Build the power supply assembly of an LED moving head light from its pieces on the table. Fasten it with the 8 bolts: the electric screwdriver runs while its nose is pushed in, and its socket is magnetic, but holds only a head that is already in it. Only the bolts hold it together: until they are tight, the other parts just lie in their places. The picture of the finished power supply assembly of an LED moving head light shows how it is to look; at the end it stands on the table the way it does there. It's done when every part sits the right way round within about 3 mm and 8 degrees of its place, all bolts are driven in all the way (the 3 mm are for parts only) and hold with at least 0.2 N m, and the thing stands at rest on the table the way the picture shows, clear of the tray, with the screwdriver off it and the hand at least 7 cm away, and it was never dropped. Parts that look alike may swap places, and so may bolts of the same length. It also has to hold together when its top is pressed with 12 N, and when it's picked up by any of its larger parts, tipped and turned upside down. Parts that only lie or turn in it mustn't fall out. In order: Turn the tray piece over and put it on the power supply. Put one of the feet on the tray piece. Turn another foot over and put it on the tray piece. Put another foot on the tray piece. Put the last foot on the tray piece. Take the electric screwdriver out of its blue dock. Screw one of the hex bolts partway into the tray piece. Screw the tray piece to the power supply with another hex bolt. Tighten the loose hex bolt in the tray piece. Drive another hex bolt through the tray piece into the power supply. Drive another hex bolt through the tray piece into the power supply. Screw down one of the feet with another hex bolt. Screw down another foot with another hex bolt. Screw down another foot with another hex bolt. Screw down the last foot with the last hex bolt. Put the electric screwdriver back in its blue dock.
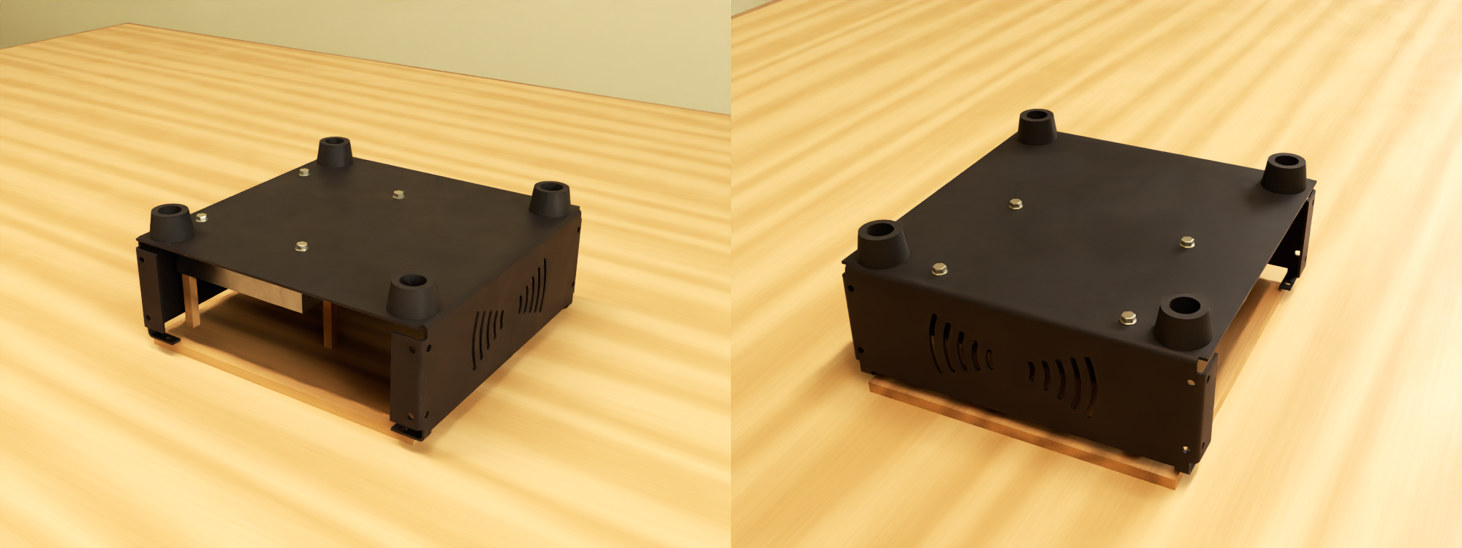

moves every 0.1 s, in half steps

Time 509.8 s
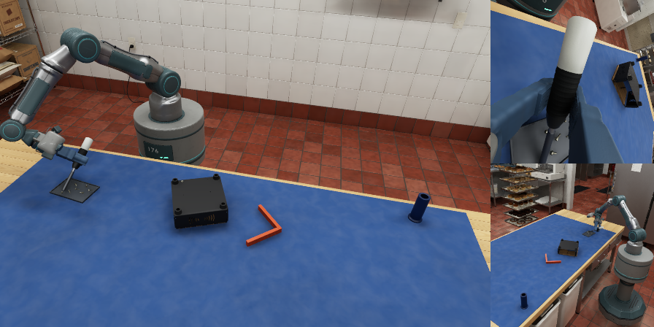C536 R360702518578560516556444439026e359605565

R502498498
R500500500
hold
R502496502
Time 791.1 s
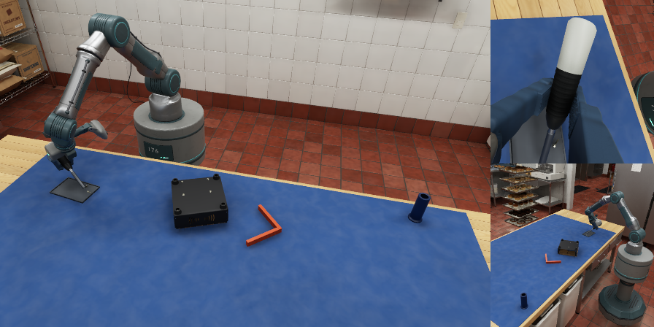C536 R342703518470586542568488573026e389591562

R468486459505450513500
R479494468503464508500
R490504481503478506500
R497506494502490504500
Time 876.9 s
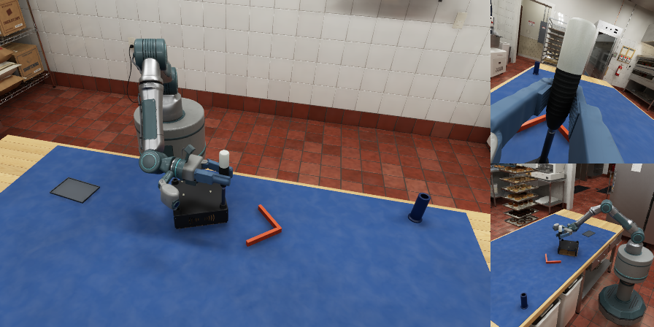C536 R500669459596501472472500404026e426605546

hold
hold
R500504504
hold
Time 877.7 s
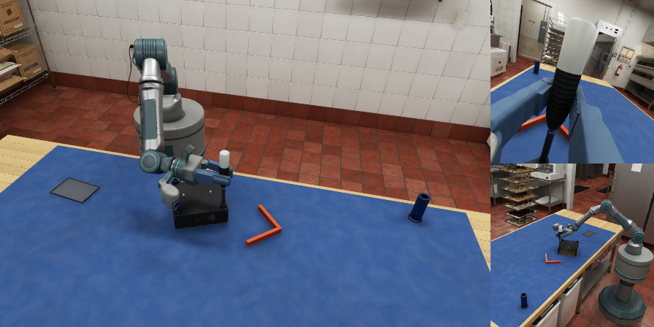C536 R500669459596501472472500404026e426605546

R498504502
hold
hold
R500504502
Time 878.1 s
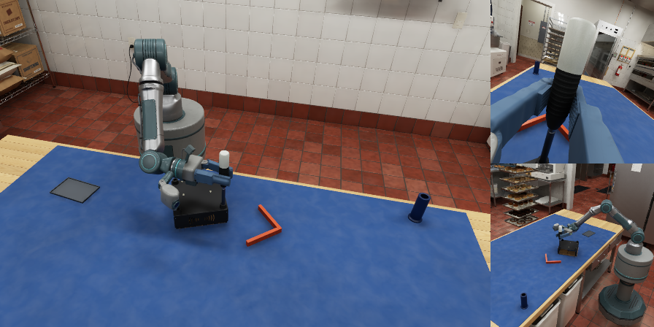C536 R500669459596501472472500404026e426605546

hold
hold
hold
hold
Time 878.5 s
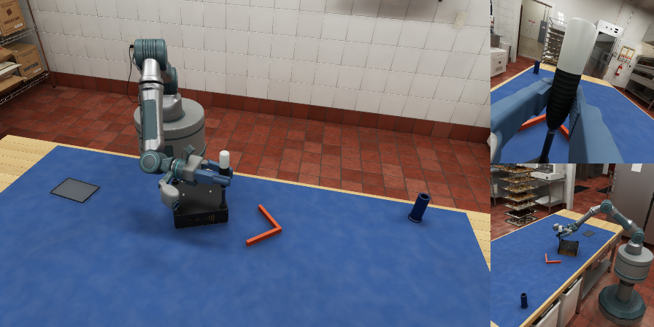C536 R500669459596501472472500404026e426605546

hold
hold
hold
hold
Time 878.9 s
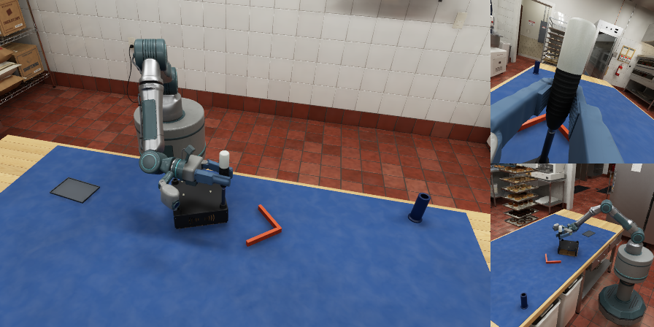C536 R500669459596501472472500404026e426605546

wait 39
R498500502
R498494502
R500488502
R500482504
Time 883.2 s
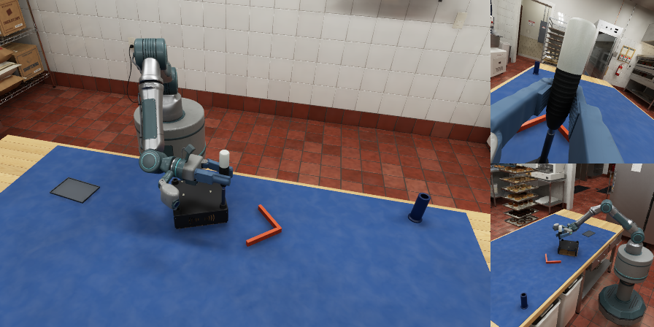C536 R500669459596502472472500404026e426604547

R500474504
R498462504
R500472504
R500484502
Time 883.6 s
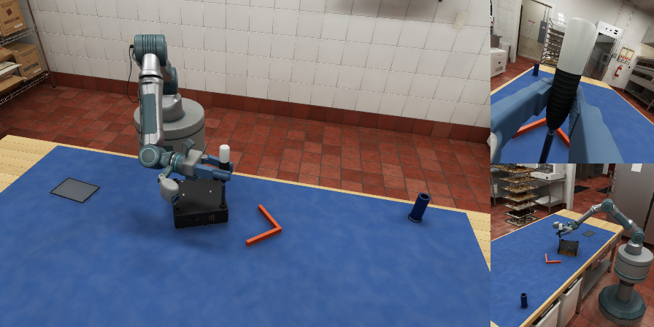C536 R500664459596501472472499404026e426601549

hold
hold
hold
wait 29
R498482504
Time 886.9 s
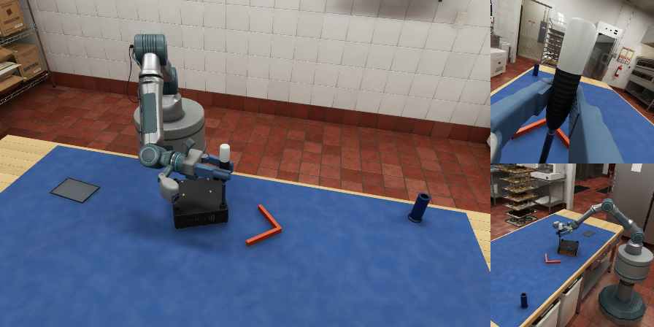C536 R500663459596501472472499404026e426601549

R500462504
R500450504
R500450504
R498464502
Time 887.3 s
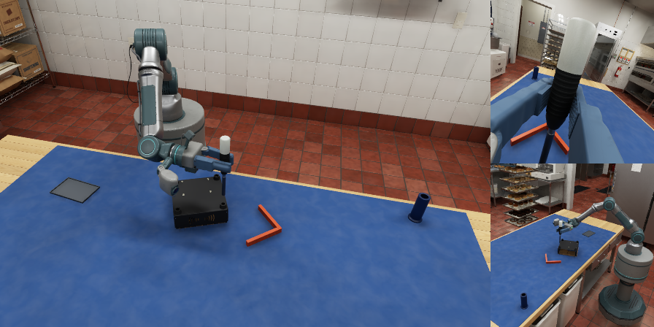C536 R500656459596501472472499404026e426597552

R498482502
hold
hold
hold
hold
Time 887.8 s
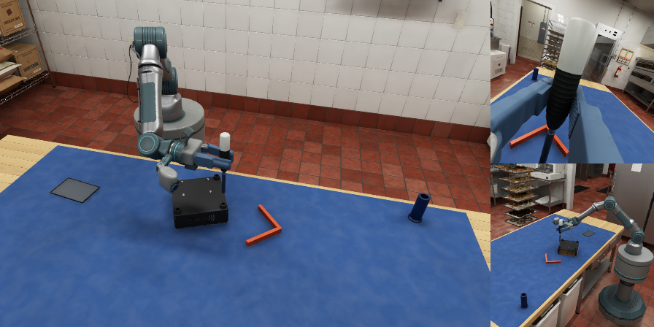C536 R500654459596501472472499404026e426597553

B500504500
B499511500
B497521500
B496531500
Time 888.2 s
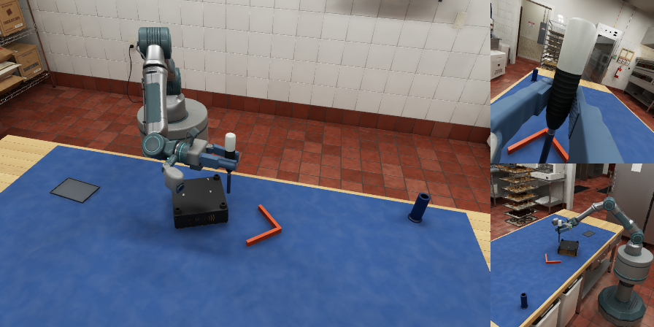C536 R506653458596501472472499404026e430597552

B496540500
R502496502 B495548500
B494555500
B493560500
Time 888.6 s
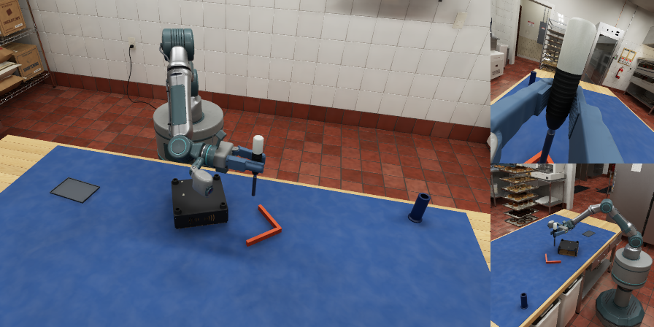C536 R528653456596501472472499404026e450596550

B493564500
B493568500
B493570500
B492570500
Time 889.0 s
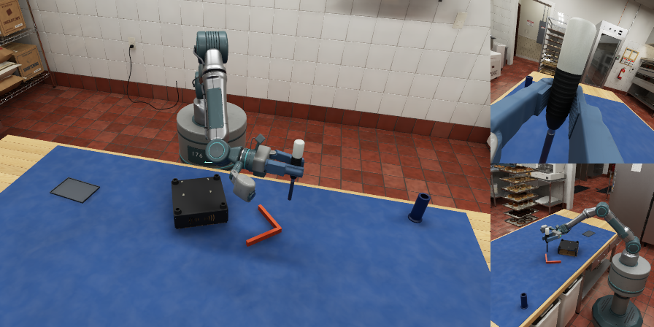C536 R557654453596501472472499404026e478596547

B492569500
B493566500
B494562500
B494557500
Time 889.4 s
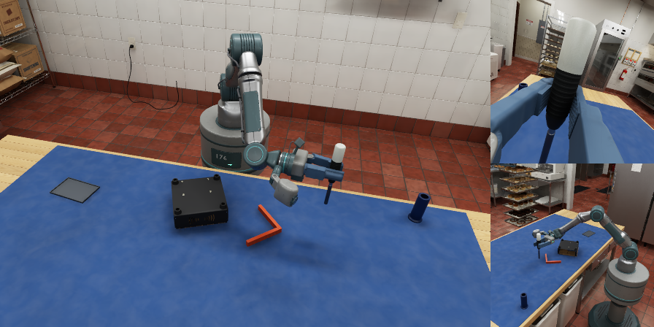C536 R581653451596501472472499404026e506596544

B494551500
B495543500
B496534500
B497525500
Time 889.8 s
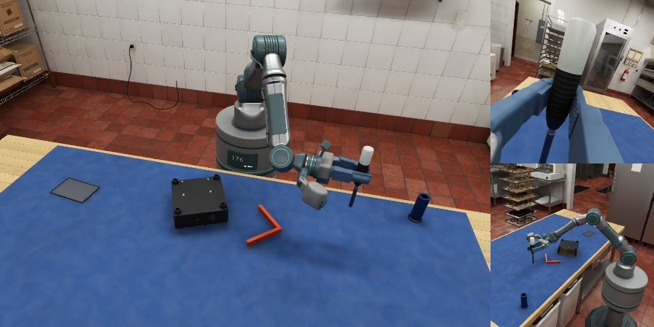C536 R602653449596501472472499404026e525596543

B498515500
hold
hold
hold
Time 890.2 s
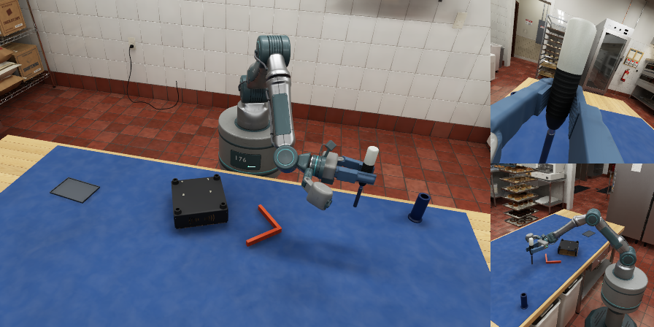C536 R604653448596501472472499404026e529596542

hold
hold
hold
hold
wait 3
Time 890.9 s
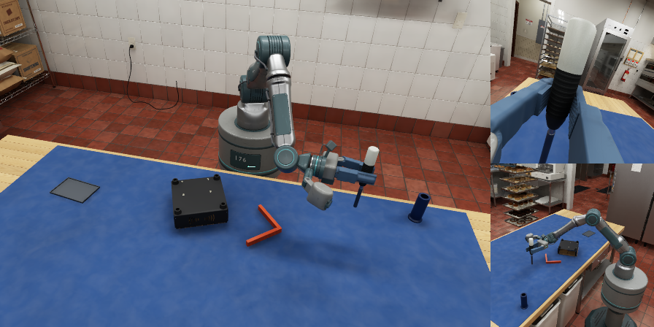C536 R604653448596501472472499404026e529596542

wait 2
R509496507
R529494515500496500500
R554496525500494500500
R573498531500492500500
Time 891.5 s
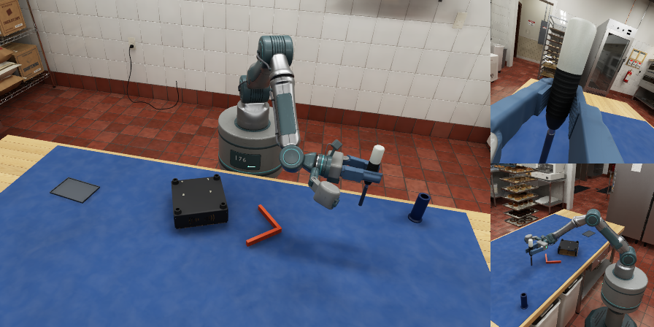C536 R610653451597501474474499403026e532596543

R585500537500490500500
R589496539500490500500
R588494541500490500500
R588494541500490500500
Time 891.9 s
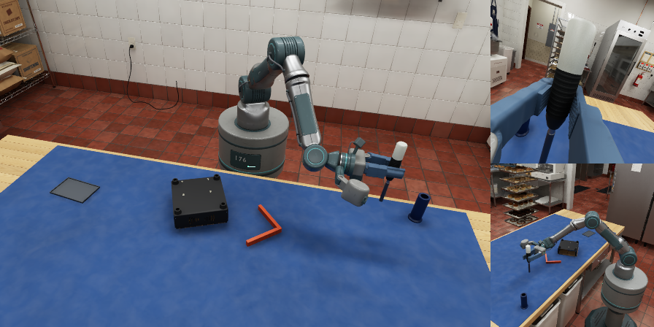C536 R629654458598501481481499402026e541598544

R586494541500490498500
R588496541500490498500
R590496541500490500500
R590496541500490500500
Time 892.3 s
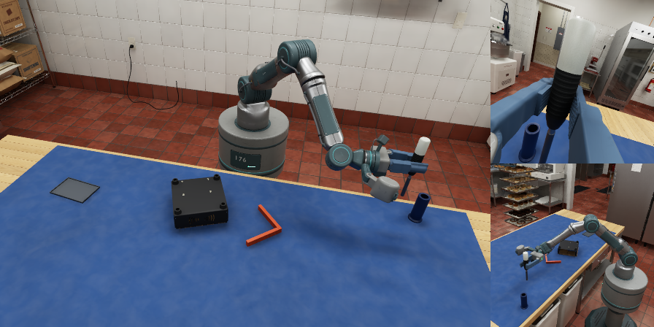C536 R649654466599501489489499401026e551601545

R588496541500490500500
R585496539500492500500
R571500533500492500500
R550508525
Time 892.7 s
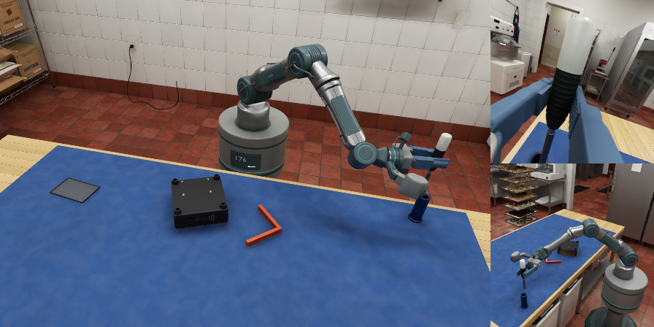C536 R666654473600501495495499400026e560605546

R527508515500498498500
R509502509
R500496504500498500500
hold
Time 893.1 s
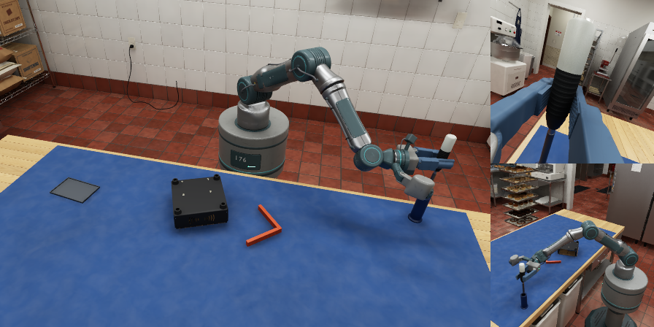C536 R672656475600500497497500400026e562607546

R498496502
hold
hold
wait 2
R498500504
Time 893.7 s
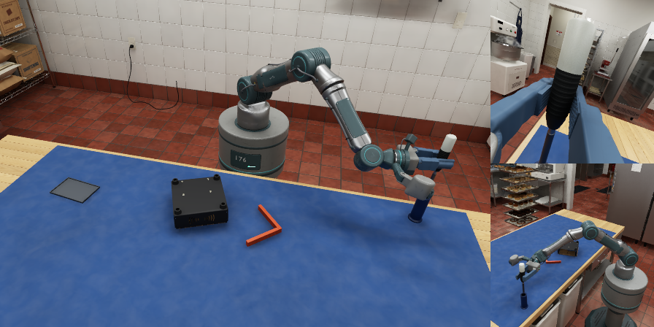C536 R672656475600501497497500400026e562607546

R500518502
R500540502
R502558500
R500570502
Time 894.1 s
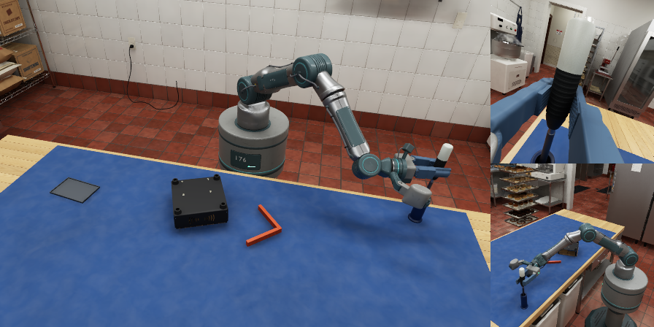C536 R672666475600501498498500400026e564611544

R500578502
R500576502
R500564502
R500546504
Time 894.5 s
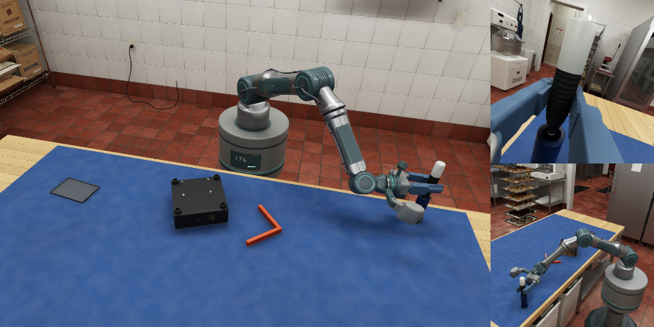C536 R672682475600501498498500400026e567621539

R498530504
R498518504
R498516502
hold
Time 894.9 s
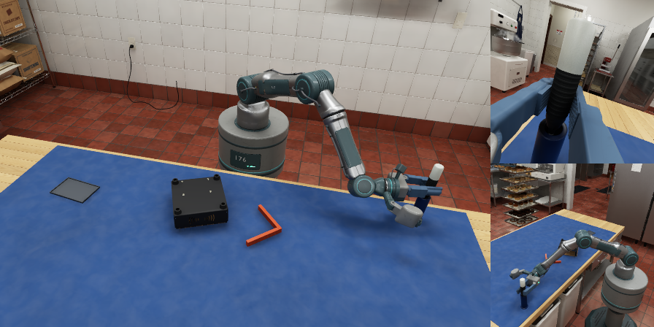C536 R672683475600499498498500400026e568624538

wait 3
R500518504500500504515
hold
R498518502498502502510
hold
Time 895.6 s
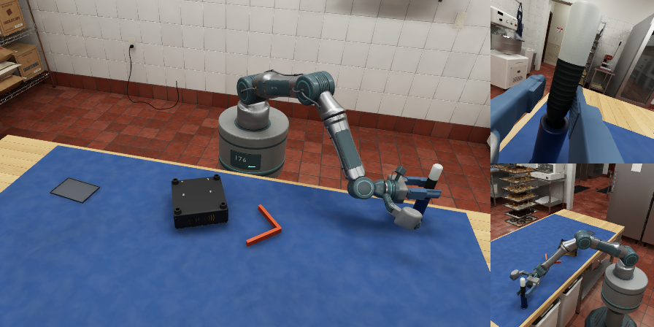C536 R673687475600501497497500400042e568625538

R492492501498500500506
R482492496
R466496495
R444498496
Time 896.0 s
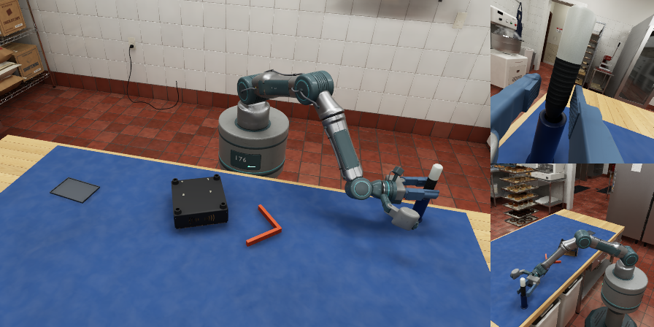C536 R669686474600501497497500400046e566624537

R430496499
R430496501
R445496503
R472496501
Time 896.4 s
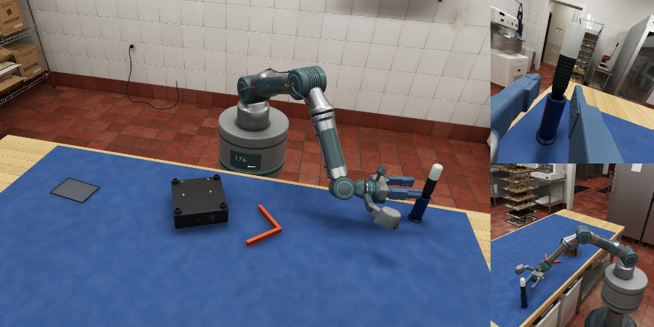C536 R655686474600501497497500400048e559619536

hold
hold
hold
hold
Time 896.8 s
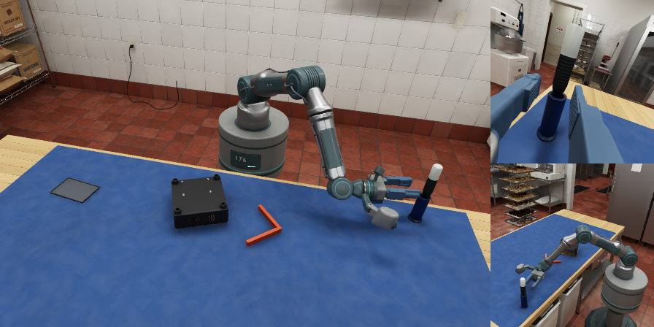C536 R655686474600501497497500400048e559619536

hold
hold
hold
hold
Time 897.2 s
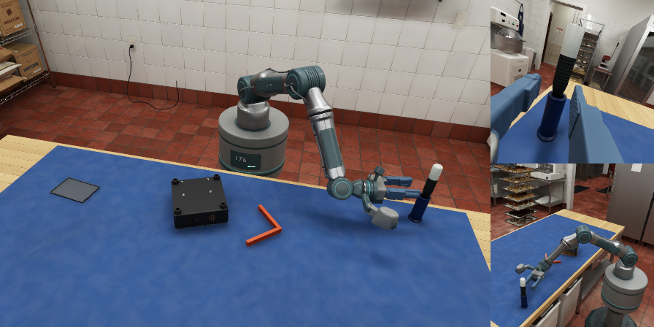C536 R655686474600501497497500400048e559619536

hold
hold
hold
hold
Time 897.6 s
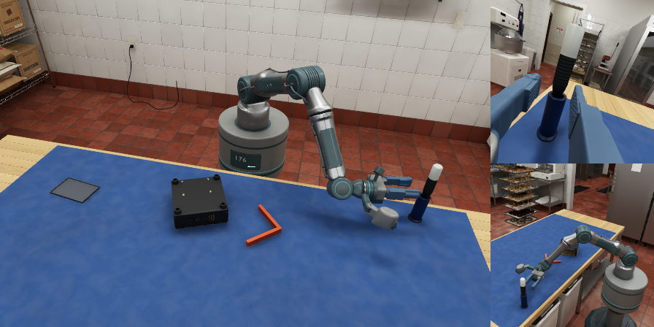C536 R655686474600501497497500400048e559619536

done
